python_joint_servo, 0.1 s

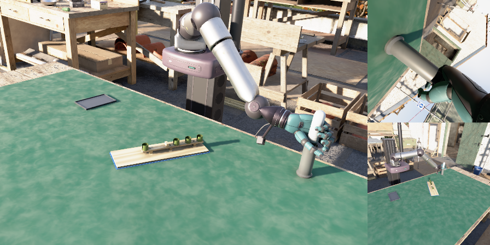R joints -45 74 27 64 -66 -35 -69, 372 730 128, 53 84 -10, -85 52 -12, 0, tips 32 33 123, 21 50 115, 5 47 102, -12 35 90, -23 31 75. Torso joints 655. Base. Camera 1290 919 604, -72 -54 -44, -62 78 5
arm.servo_j([-0.780, 1.295, 0.477, 1.119, -1.151, -0.619, -1.209])
arm.gripper.move(0.000)
arm.move_thumb(0.032, 0.033, 0.123)
arm.move_index(0.021, 0.050, 0.115)
arm.move_middle(0.005, 0.047, 0.102)
arm.move_ring(-0.012, 0.035, 0.090)
arm.move_little(-0.023, 0.031, 0.075)
torso.move(0.655)
base.move(0.000, 0.000, 0.000)

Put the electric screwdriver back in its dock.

arm.servo_j([-0.781, 1.298, 0.476, 1.112, -1.155, -0.621, -1.205])
arm.gripper.move(0.092)
arm.move_thumb(0.017, -0.008, 0.124)
arm.move_index(0.022, 0.102, 0.125)
arm.move_middle(0.004, 0.103, 0.126)
arm.move_ring(-0.012, 0.102, 0.122)
arm.move_little(-0.029, 0.096, 0.107)
